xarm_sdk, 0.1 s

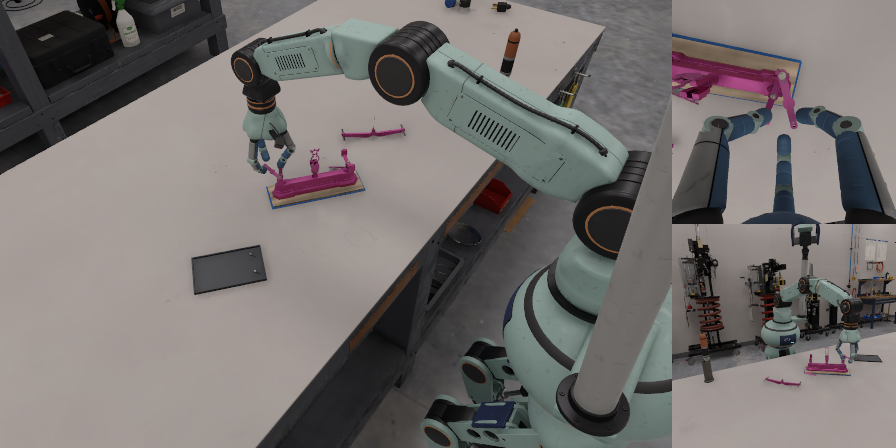R 663 23 87, 0 0 -100, 83 56 0, 32, tips 0 -24 146, 21 12 146, -20 12 146. Base. Camera -14 649 836, 42 -54 -73, -79 -61 -1
arm.set_servo_cartesian([663.0, 23.5, 86.8, -179.8, -0.1, 124.2])
arm.set_gripper_position(191)
arm.move_thumb(0.0, -24.2, 146.4)
arm.move_index(21.1, 11.8, 146.0)
arm.move_middle(-20.4, 11.9, 146.4)
base.move(0.0, 0.0, 0.0)

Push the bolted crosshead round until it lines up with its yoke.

arm.set_servo_cartesian([663.4, 23.1, 86.7, -179.8, -0.1, 124.3])
arm.set_gripper_position(194)
arm.move_thumb(0.0, -24.3, 147.1)
arm.move_index(21.0, 11.8, 145.9)
arm.move_middle(-21.1, 12.3, 146.3)
